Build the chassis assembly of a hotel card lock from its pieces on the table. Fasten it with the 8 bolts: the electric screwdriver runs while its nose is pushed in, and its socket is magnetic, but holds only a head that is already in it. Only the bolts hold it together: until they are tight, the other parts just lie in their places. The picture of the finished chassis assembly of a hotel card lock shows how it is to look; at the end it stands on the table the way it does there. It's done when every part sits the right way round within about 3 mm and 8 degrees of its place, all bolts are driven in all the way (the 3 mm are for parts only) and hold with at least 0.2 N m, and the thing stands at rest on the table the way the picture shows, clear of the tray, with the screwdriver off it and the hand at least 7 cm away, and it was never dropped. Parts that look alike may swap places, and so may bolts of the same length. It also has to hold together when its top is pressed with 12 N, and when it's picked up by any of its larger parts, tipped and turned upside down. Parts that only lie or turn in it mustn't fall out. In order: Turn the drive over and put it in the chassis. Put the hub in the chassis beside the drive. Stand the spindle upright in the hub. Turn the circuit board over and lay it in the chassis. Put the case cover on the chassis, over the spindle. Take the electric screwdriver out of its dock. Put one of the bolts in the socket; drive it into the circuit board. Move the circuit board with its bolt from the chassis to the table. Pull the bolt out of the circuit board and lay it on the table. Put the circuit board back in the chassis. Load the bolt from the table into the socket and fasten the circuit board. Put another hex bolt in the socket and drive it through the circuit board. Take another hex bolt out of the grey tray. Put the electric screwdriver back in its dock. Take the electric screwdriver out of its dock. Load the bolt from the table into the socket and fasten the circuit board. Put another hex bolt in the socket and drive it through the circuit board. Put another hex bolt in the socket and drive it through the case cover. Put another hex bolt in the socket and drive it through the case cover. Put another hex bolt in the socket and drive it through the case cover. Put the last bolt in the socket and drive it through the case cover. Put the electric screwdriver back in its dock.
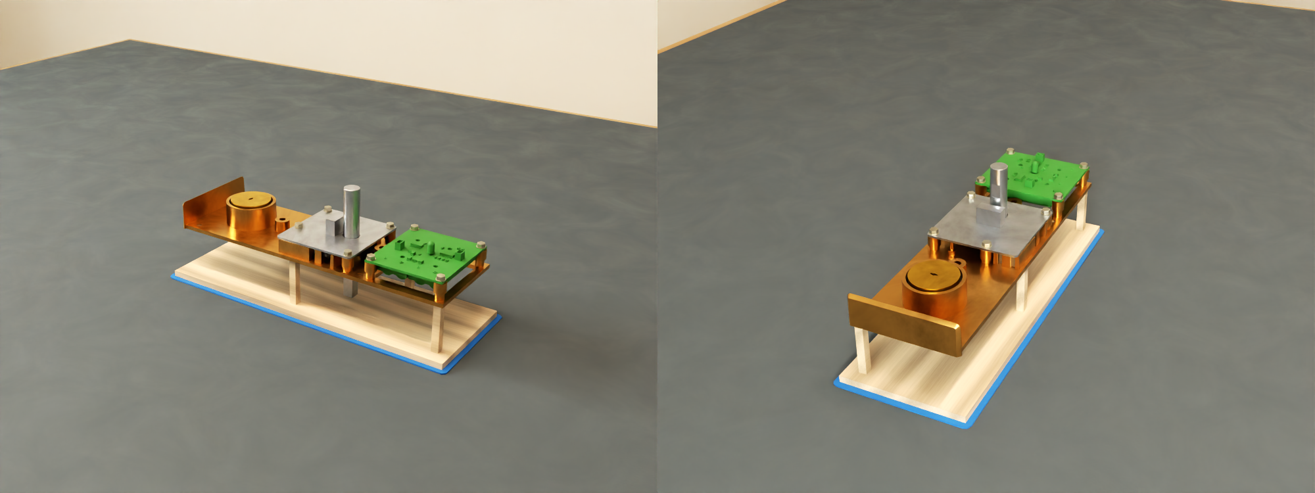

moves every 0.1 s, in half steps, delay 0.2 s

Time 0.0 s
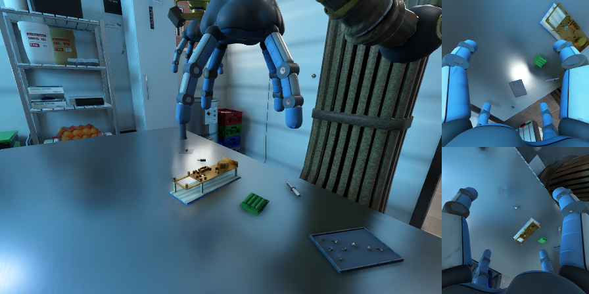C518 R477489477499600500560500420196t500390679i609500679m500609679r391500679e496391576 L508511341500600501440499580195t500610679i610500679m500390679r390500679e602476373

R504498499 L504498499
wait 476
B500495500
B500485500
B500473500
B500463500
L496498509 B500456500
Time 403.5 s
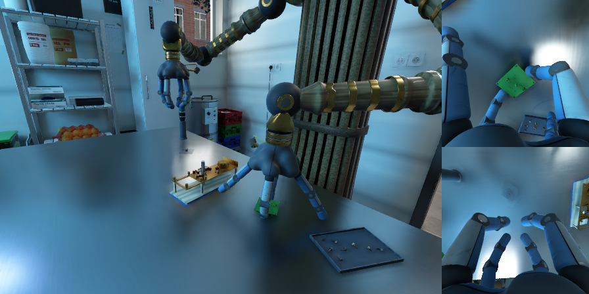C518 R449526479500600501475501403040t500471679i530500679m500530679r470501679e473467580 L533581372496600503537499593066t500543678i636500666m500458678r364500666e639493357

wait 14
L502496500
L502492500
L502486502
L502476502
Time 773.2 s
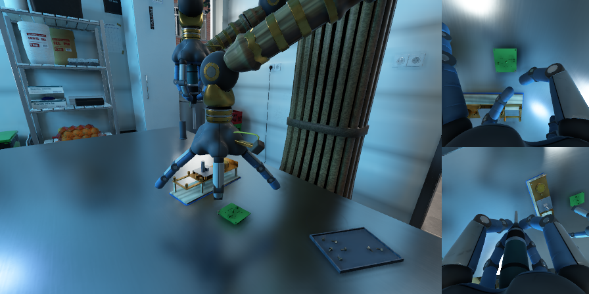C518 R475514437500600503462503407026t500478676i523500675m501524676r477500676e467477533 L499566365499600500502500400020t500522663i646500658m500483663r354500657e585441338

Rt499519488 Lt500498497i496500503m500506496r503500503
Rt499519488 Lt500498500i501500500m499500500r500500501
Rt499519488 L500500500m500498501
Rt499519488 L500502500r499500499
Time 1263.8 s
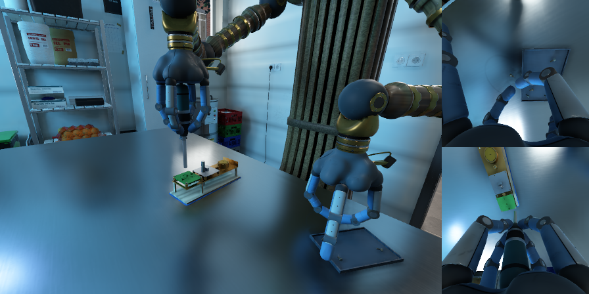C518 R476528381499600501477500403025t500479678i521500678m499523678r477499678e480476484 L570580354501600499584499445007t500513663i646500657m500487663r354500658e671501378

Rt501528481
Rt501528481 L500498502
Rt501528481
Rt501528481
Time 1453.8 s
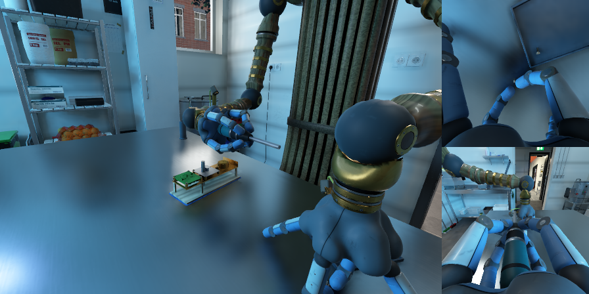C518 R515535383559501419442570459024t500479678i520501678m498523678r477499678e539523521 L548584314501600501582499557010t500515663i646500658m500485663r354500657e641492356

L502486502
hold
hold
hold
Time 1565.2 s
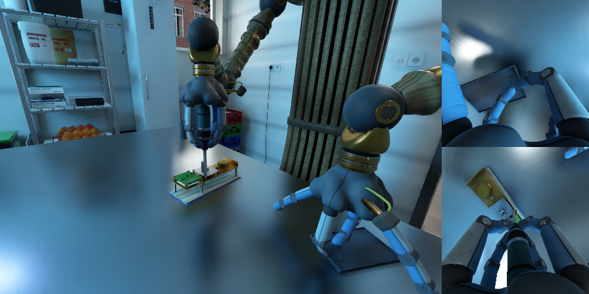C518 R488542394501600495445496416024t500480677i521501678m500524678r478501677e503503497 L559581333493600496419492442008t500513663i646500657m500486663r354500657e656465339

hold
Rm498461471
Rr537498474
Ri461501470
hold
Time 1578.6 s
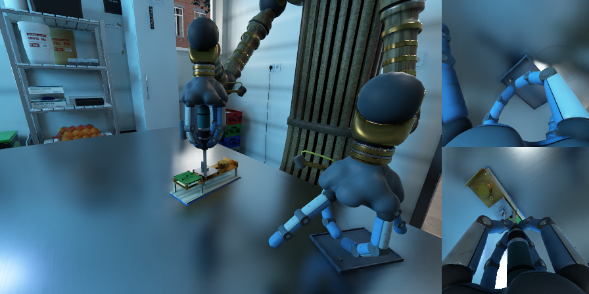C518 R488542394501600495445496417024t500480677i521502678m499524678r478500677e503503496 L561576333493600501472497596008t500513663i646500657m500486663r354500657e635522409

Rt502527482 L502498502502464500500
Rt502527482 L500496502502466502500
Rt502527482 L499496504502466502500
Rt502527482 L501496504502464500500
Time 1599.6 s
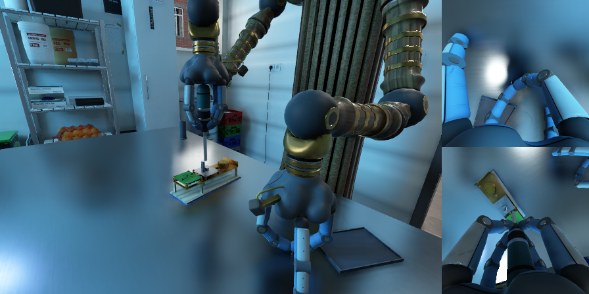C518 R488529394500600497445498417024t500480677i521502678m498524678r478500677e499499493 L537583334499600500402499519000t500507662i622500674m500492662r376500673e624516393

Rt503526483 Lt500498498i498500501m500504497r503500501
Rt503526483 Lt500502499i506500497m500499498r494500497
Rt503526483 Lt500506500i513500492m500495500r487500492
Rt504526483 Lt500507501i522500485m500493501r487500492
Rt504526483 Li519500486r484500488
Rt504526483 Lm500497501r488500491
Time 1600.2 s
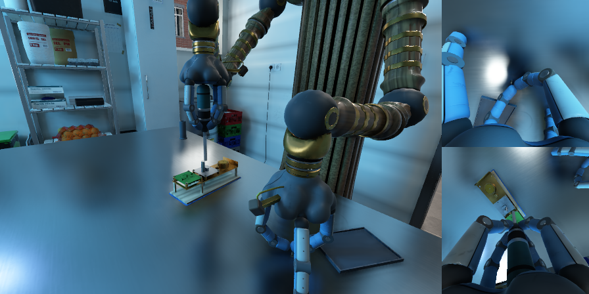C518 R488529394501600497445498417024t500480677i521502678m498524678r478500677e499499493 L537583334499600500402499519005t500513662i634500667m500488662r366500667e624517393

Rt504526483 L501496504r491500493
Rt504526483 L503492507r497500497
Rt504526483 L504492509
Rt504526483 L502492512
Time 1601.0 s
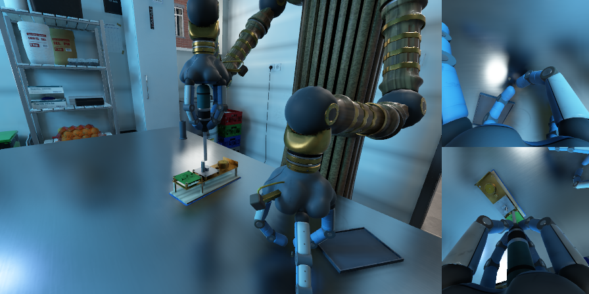C518 R488529394501600497445498417024t500480677i521502678m498524678r478500677e499499493 L538582336499600500402499519010t500515663i646500658m500485663r354500657e625517395

Rt504526483
Rt504526483
Rt504526483
Rt504526483
Rt504526483
Rt504526483
Rt504526483i460500470
Rt504526483
Rt504526483
Rt504526483
Rt504526483
Rt504526483
Rt504526483
Rt504526483
Rt504526483
Rt504526483
Rt504526483
Rt504526483
Rt504526483
Rt504526483
Rt504526483
Rt504526483
Rt504526483
Rt504526483
Rt504526483
Rt504526483
Rt504526483 L500498500t500502500m500498500
Rt504526483 L499498496
Rt504526483 L500498490
Rt504526483 L501500484
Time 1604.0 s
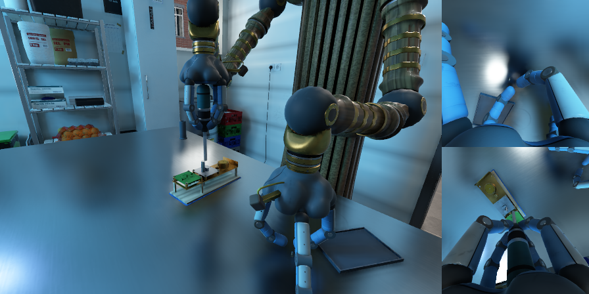C518 R488529394500600497445498417024t500480677i521503678m498524678r478500677e499499493 L537582336499600500402499519013t500517663i646500658m500484663r354500657e624517394

Rt504526483m501461472 L501502484
Rt504526483 L500506492
Rt504526483 L500510498500500500500
Rt504526483 L500508500e499494486
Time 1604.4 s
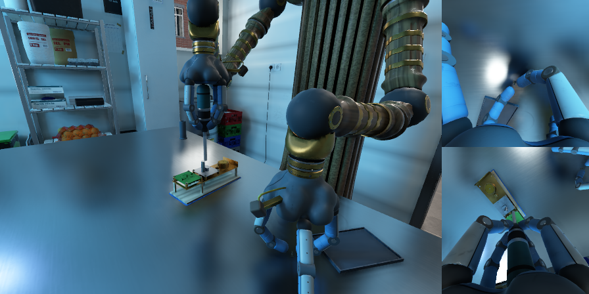C518 R488529394500600497445498417024t500480677i521503678m498524678r478500677e499499493 L537583332499600501402499519014t500517663i646500658m500483663r354500657e624516391

Rt504526483 L500504502
Rt504526483
Rt504526483i460500469 L501500504
Rt504526483
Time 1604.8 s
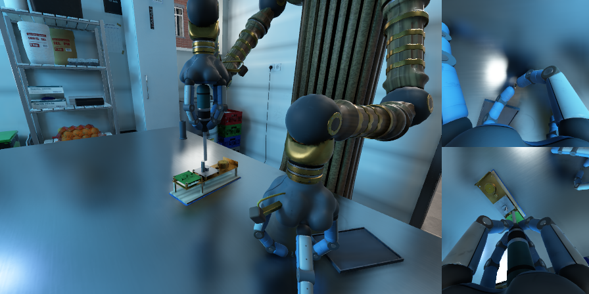C518 R488529394500600497445498417024t500480677i521503678m498524678r478500677e499499493 L537585332500600501402499519014t500517663i646500658m500483663r354500657e624515390

Rt504526483
Rt504526483
Rt504526483
Rt504526483
Rt504526483
Rt504526483
Rt504526483
Rt504526483
Rt504526483
Rt504526483
Rt504526483
Rt504526483
Rt504526483
Rt504526483
Rt504526483
Rt504526483
Rt504526483
Rt504526483
Rt504526483 Lt500499500
Rt504526483 Lt500495500m500505500
Rt504526483 Lt500495500
Rt504526483 Lt500495500m500505500
Rt504526483 Lt500495500m500505500
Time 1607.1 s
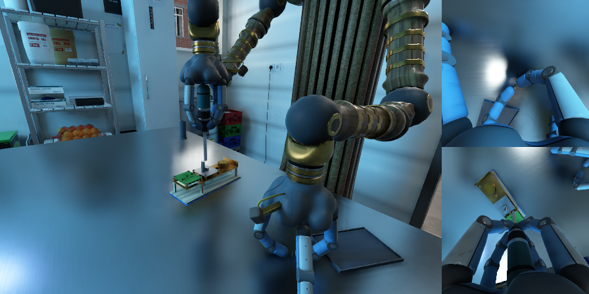C518 R488529394500600497445498417024t500480677i521503678m498524678r478500677e499499493 L537585332499600501402499519009t500514663i646500658m500485663r354500657e624515391

Rt504526483 Lt500495500m500505500
Rt504526483 Lt500498500m500503500
Rt504526483 Lt500499498i497500502m500503497r502500503
Rt504526483 Li495500505r504500504
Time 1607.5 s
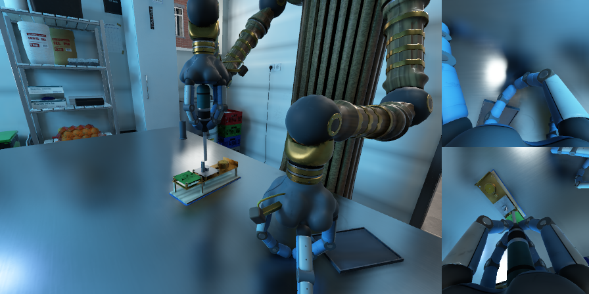C518 R488529394500600497445498417024t500480677i521503678m498524678r478500677e499499493 L537585332499600501402499519000t500509664i646500658m500490664r354500657e624515390

Rt504526483 Li495500504r506500505
Rt504526483 Li494500505m500502498r508500506
Rt504526483 Li495500504r506500505
Rt504526483 Li495500504r505500504
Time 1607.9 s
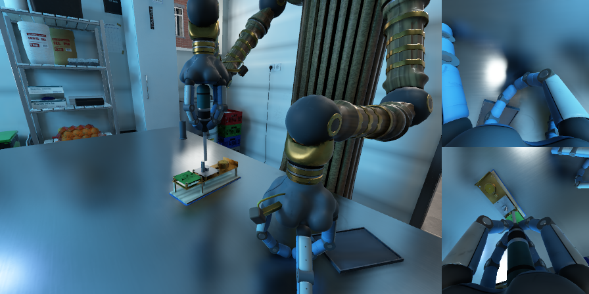C518 R488529394501600497445498417024t500480677i521503678m498524678r478500677e499499493 L537585332499600501402499519000t500510663i641500662m500490663r359500662e624515390

Rt504526483
Rt504526483
Rt504526483
Rt504526483
Rt504526483
Rt504526483
Rt504526483
Rt504526483
Rt504526483
Rt504526483 L500496502
R503496504496502499500t504526483 L500490502
R504496501493506495500t504526483 L502482502
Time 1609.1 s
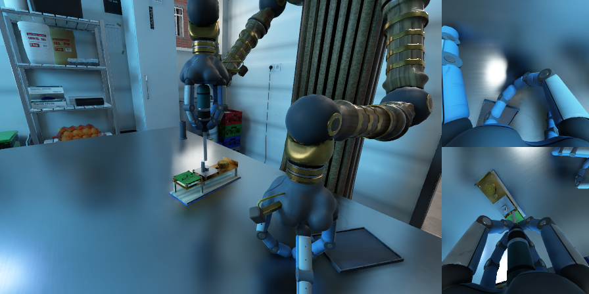C518 R488529394500600497445498417024t500480677i521503678m498524678r478500677e499499493 L537585332499600501402499519000t500510663i637500665m500490663r364500665e624515390

R506498501490510490500t504526483 L503468504
R510500500485514487500t504526483 L501458504500504502500
R512500500482518483500t504526483 L501454504505508503500
R516500499480520481500t504526483 L501456506507512507500m500501499
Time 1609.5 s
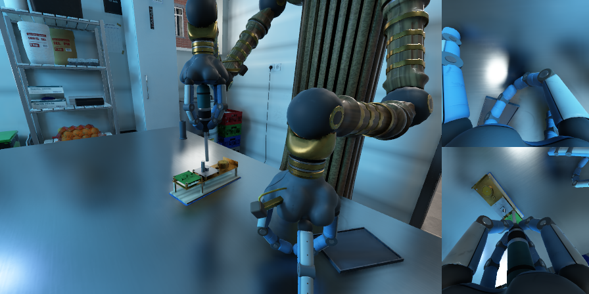C518 R489529394506599491440496420024t500480677i521503678m498524678r478500677e502502496 L537580332499600500402499519000t500510663i635500666m500490663r365500667e625516391

R516500499480520480500t504526483r537503472 L503464506510520510500
R516502499480520480500t504526483i460499469 L502472508513526514500e513492483
R514502499479520478500t504526483 L502476510513528514500m500502499
R516502499481520477500t504526483 L504480509513530516500i499500500
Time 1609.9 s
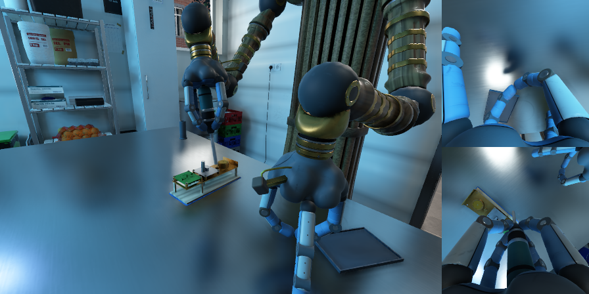C518 R493530392517595475428495431024t500480677i521503678m498524678r478500677e509509502 L537572333493600507405491531000t500509663i635500666m500490663r365500667e627515389

R516502499481520477500t504526483 L502482510514530518500
R516504499483518475500t504526483 L502480508514530518500
R516504499482516473500t504526483 L502480508512530518500
R516502499482518473500t504526483 L503480507512528520500
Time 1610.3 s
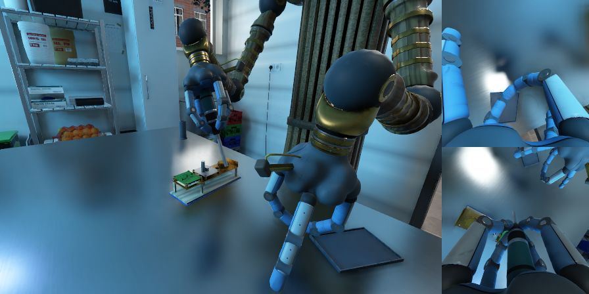C518 R497531391528586458418500443024t500480677i521502678m498524678r478500677e518514508 L537567335484597519417476550000t500509663i634500667m500490663r365500667e629514387

R514502499484518472500t504526483 L504482509510528520500e513492483
R516502499484516472500t504526483i460500469 L504480509510528522500
R516502499484514472500t504526483r537502472 L503480507510528522500
R516504497486514470500t504526483 L502482510509526523500
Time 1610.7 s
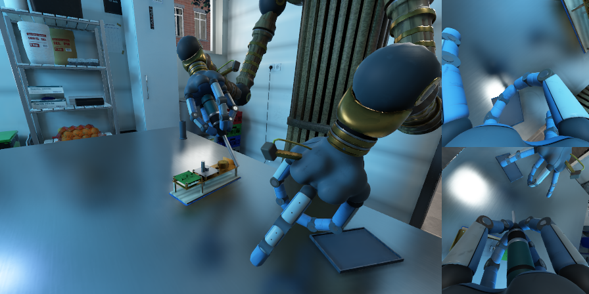C518 R500531389539573444412512454024t500480677i520502678m498524678r478500677e526518512 L537563337475592531435460565000t500509663i634500667m500490663r365500667e632513385

R516504497486514470500t504526483 L502482510509526525500
R518504499486512470500t504526483 L502482510507526525500
R518504499486510470500t504526483 L504480509507524525500
R516504497486510470500t504526483 L504480509507524527500
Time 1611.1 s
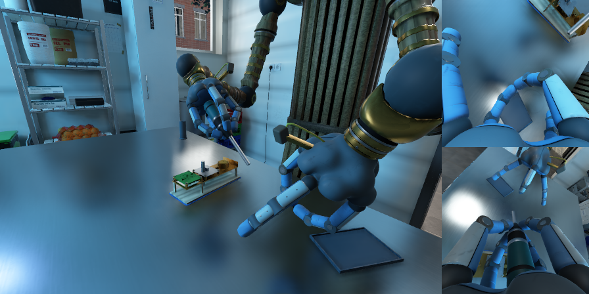C518 R504532387547557432412527461024t500480677i520503678m498524678r478500677e533521516 L537559339467584543458446573000t500509663i634500667m500490663r365500667e633512384

R518504497488510468500t504526483 L502482508505524527500
R518504497488508468500t504526483 L502482510505524527500
R518506497488506468500t504526483 L502480510504522530500
R518504497490506467500t504526483 L502482510504520530500
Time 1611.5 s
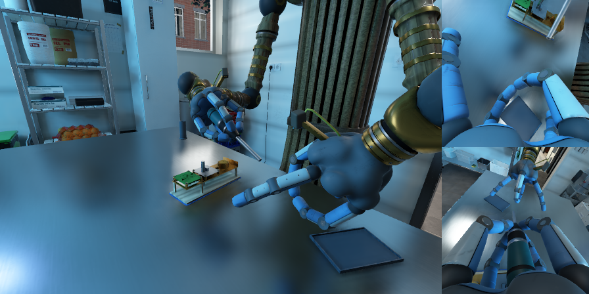C518 R508533386553537424418545464024t500480677i520503678m498524678r478500677e539522519 L537555341460574553485437576000t500509663i634500667m500490663r365500667e634512383

R518504497490506467500t504526483 L502482512504520530500
R518504497490504467500t504526483 L502482512502520532500
R514504497490504469500t504526483 L502484510502518532500
R512504498491502475500t504526483 L502484510502518532500e504494487
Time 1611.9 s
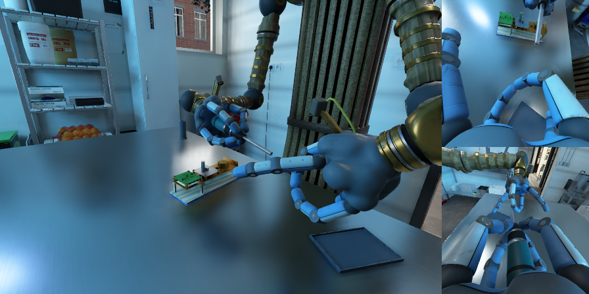C518 R512534384557516419430561463024t500480677i520503678m498524678r478500677e542523520 L537551343453563562512435575000t500509663i634500667m500490663r365500667e635512383

R510502500495502483500t504526483m501460472 L502482510502518532500
R506498501496502489500t504526483 L502482510502516532500
R504498501t504526483 L502482512500514533500
Rt504526483i460499469 L502482512501512535500
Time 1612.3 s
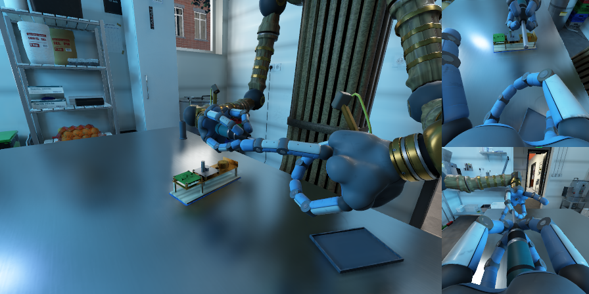C518 R515535383557502418441570461024t500480677i520503678m498524678r478500677e543523520 L538547345448549570538440571000t500509663i634500667m500490663r365500667e635511382

Rt504526483 L500482510501512535500
Rt504526483 L500482510499512535500
Rt504526483 L502482510499510535500
Rt504526483 L502482512499508535500
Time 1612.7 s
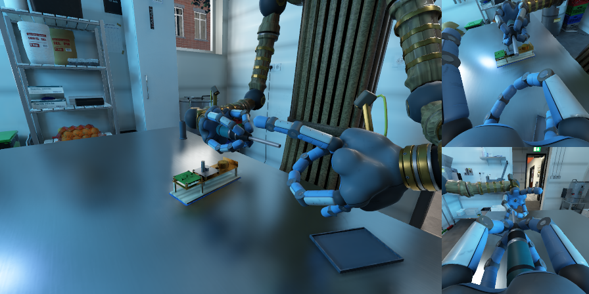C518 R515535383557500418442571460024t500480677i520503678m498524678r478500677e543523520 L538543347444535575559453566000t500509663i634500667m500490663r365500667e635512382

R501496504t504526483 L502482510499506537500
Rt504526483 L502482512499506537500
Rt504526483 L502482512499506537500
Rt504526483 L500484512499504535500
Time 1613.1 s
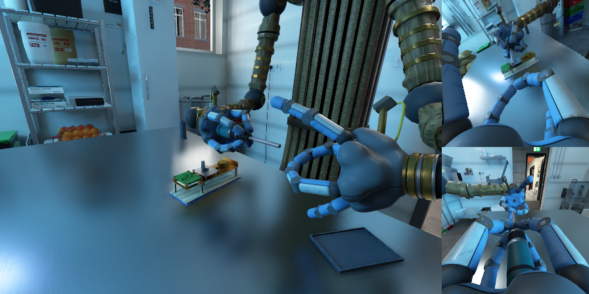C518 R515535383557501418441571460024t500480677i520503678m498524678r478500677e543523520 L538539348441520578573473562000t500509663i634500667m500490663r365500667e633512383

Rt504526483 L500486510498504531500
Rt504526483 L502486510499504527500
Rt504526483 L502488508500502520500
Rt504526483 L499492506500502512500m500503498
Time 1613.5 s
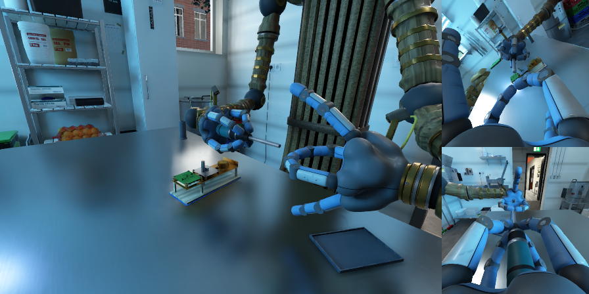C518 R515535383557501418441571460024t500480677i520503678m498524678r478500677e543523520 L538535350440505580580494560000t500509663i634500667m500490663r365500667e632513384

Rt504526483
Rt504526483 L500498502500500502500
Rt504526483
Rt504526483 L501498504
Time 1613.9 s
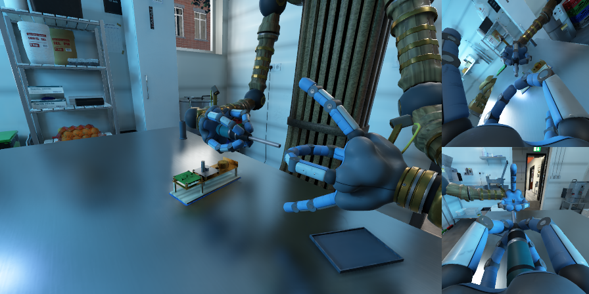C518 R515535383557501418441571460024t500480677i520503678m498524678r478500677e543523520 L538534351441500581581500559000t500509663i634500667m500490663r365500667e631512383

Rt504526483
Rt504526483
Rt504526483
Rt504526483
Rt504526483
Rt504526483
Rt504526483
Rt504526483
Rt504526483m501460471
Rt504526483
Rt504526483
Rt504526483
Rt504526483
Rt504526483
Rt504526483
Rt504526483
Rt504526483
Rt504526483
Rt504526483
Rt504526483
Rt504526483
Rt504526483
Rt504526483
Rt504526483
Rt504526483
Rt504526483
Rt504526483
Rt504526483
Rt504526483
Rt504526483
Rt504526483
Rt504526483
Rt504526483
Rt504526483
Rt504526483
Rt504526483
Rt504526483
Rt504526483
Rt504526483
Rt504526483
Rt504526483
Rt504526483
Rt504526483
Rt504526483
Rt504526483
Rt504526483
Rt504526483
Rt504526483
Rt504526483
Rt504526483
Rt504526483
Rt504526483
Rt504526483 L499498506t500498498i501500500m500504497
Rt504526483 L495498515t500494496i499500501m500509493r502500501
Rt504526483 L489496527t500491493i494500504m500514488r505500503e502506512
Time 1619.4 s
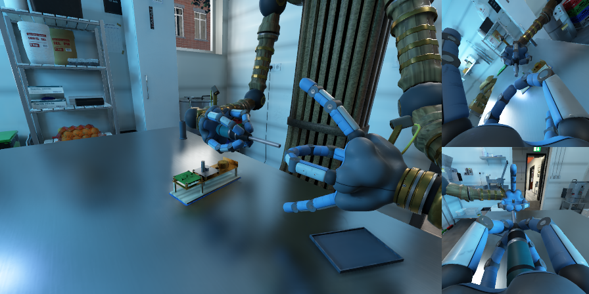C518 R515535383557501418441571460024t500480677i520503678m498524678r478500677e543523520 L538534351441500581581500559000t500509662i634500666m500490663r365500667e631513384

Rt504526483 L486496531t500490492i492500505m500516487r508500505
Rt504526483 L486498531i492500505r508500505
Rt504526483 L487498525i492500505r508500505
Rt504526483 L489498516i491500505r509500505
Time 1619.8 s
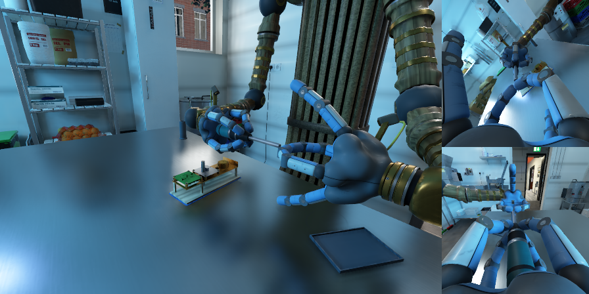C518 R515535383557501418441571460024t500480677i520503678m498524678r478500677e543523520 L535534357441500581581500559000t500509662i627500671m500491662r373500671e631515388

Rt504526483m502460471 L492498512
Rt504526483 L492498514i495500502r505500502
Rt504525483 L493498516i496500502r504500501
Rt504525483 L491498518r503500501
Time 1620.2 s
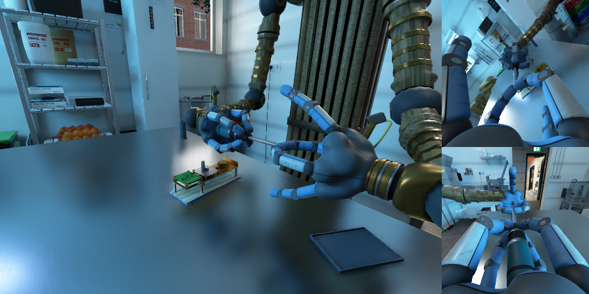C518 R515535383557501418441571460024t500480677i520503678m498524678r478500677e543523520 L533534359441500581581500559000t500509662i619500676m500491662r381500676e630515390

Rt504525483 L491498518i498500501
Rt504525483
Rt504525483
Rt504525483m501460471 L499500506
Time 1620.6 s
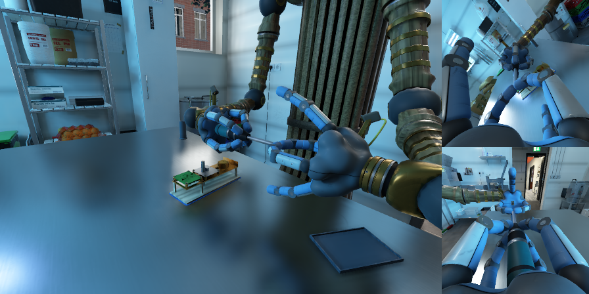C518 R514535384557501418441571460024t500480677i520503678m498524678r478500677e543523520 L532534360441500581581500559000t500509662i616500677m499490662r384500677e630516391

Rt504525483 L504500501t500492495m502514490
Rt504525483 L507500497
Rt504525483r537502472 L506500499
Rt504525484
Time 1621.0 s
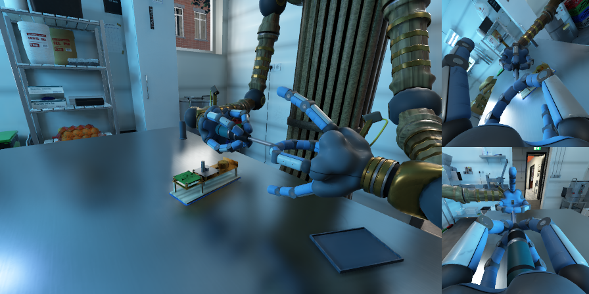C518 R515535383557502418441571461024t500480677i520503678m498524678r478500677e543523520 L533534359441500581581500559000t500507661i616500677m499493661r384500677e630516390

Rt504525483 Lt500492494
Rt504525483m502460471
Rt504525483
Rt504525484i460498470
Rt504525484
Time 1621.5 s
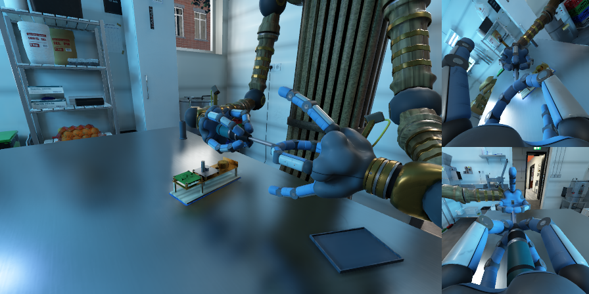C518 R515535383557502418441570461024t500480677i520503678m498524678r478500677e543523520 L533534359441500581581500559000t500507661i616500677m500493661r384500677e630516390

Rt504525484
Rt504525484
Rt504525484 Lt500496497m501506495
Rt504525484 Lt500501500m500501500
Rt504525484 Lm500499500
Rt504525484 Lt500502500m500498500
Rt504525484 Lt500502500m500497500
Rt504525484 Lt500504500m499496500
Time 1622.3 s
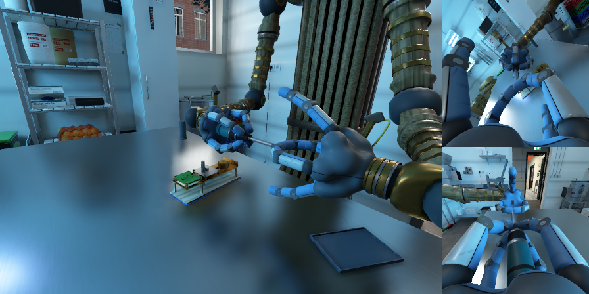C518 R515535383557502418441571461024t500481677i520503678m498524678r478500677e543523520 L533534359441500581581500559000t500508661i616500677m500493661r384500677e630516390

Rt504525484 Lt500508501i514500493m499491501r486500493
Rt504525484 Lt500510502i519500489m499490502r483500491
Rt504525484 Lt500509503i523500486m500491503r483500490
Rt504525483i461499471 Lt500503502i515500489m500498502r484500489
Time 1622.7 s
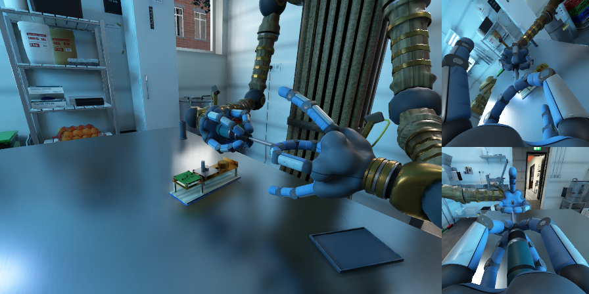C518 R515535383557501418441571460024t500480677i520503678m498524678r478500677e543523520 L533534359441500581581500559007t500513661i623500674m500487661r377500674e630516390

Rt504525484 L502496500t500499501i511500491r487500490
Rt504525484 L506496497i506500495r491500492
R499498504t504525484i460498470 L511498492498500500500i505500496r495500496
R498498509t504525484m503460471 L515498485498500498500
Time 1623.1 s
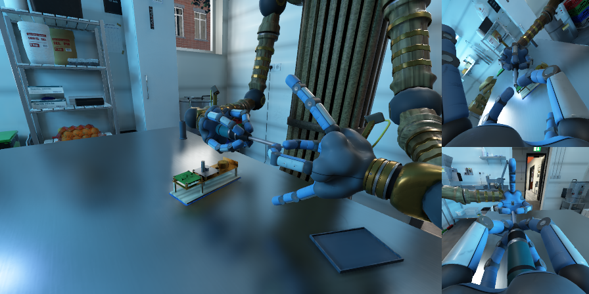C518 R515535383557501418441571460024t500481677i520503678m498524678r478500677e543523520 L533534359441500581581500559016t500518663i642500660m499482663r358500661e630515390

R494496513503498506500t504525483i461498470 L516496479495500497500r499500499
R491494518504498509500t504525484i461498471 L516494479489500494500
R485492519505496517500t504525484 L515492485482500489500r499500499
R484492521509494523500t504525484 L511488492477500484500e522492488
